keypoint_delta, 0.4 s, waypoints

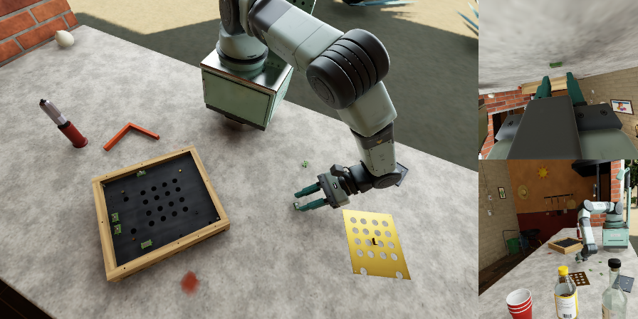R 229 605 249, -78 61 -16, 21 1 -98, 33. Camera 644, 5 84 54, 100 -6 0

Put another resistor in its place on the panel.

R454466490587571519587571519
